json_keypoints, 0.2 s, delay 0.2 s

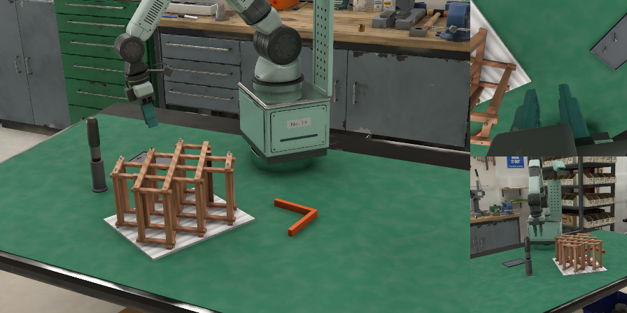R 413 25 206, -18 3 -98, 3 -100 -4, 25. Camera 739 1894 896, -27 -88 -40, -95 31 -3
{"arm": {"points": [434.9, 21.6, 323.7, 412.0, 47.7, 206.6, 413.5, 2.9, 205.0]}}

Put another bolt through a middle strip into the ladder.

{"arm": {"points": [443.9, -14.6, 307.5, 395.5, -3.9, 195.9, 408.2, -46.9, 195.3]}}
